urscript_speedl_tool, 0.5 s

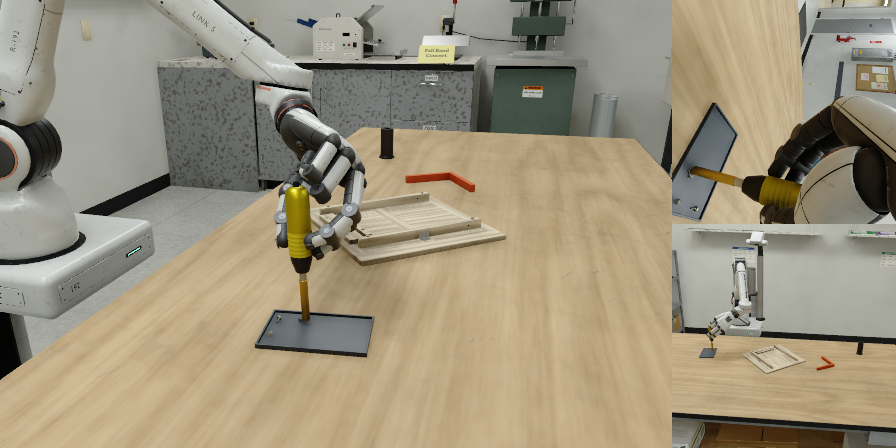R -49 277 708, -35 62 -70, 89 -1 -45, 27, tips 22 42 176, 33 91 178, 9 89 178, -14 61 79, -31 60 72. Base. Camera 1167, 0 34 94, 100 1 0

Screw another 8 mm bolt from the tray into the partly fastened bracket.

speedl(in_tool([-0.016, -0.005, -0.013, 0.00, 0.00, 0.00]), a=5)
rq_move(233)
set_thumb([0.000, 0.000, 0.000])
set_index([0.000, 0.000, 0.000])
set_middle([0.000, 0.000, 0.000])
set_ring([0.000, 0.000, 0.000])
set_little([0.000, 0.000, 0.000])
set_base([0.000, 0.000, 0.000])
